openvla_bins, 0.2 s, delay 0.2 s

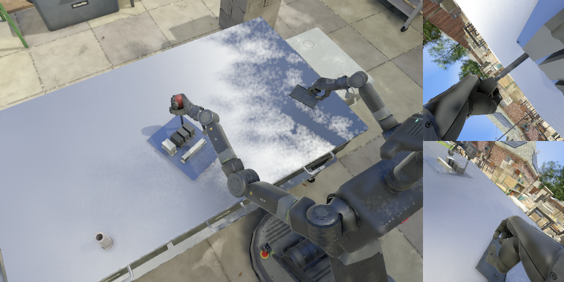R 511 -219 1485, -28 49 82, -89 -46 -3, 5, tips 17 33 107, 18 62 108, 7 43 74, -10 40 66, -21 39 60. L -201 -149 1321, -99 6 8, -1 76 -65, 0, tips 35 -63 103, 20 -36 70, 5 -35 70, -9 -31 65, -21 -30 63. Base. Camera 1244, 4 -50 -87

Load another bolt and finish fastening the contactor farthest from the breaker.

146 121 154 109 149 148 0 129 133 126 129 124 126 128 128 125 128 128 126 128 128 127 128 128 128 128 128 128 0 128 128 128 128 128 128 128 128 128 128 128 128 128 128 128 128 128 128
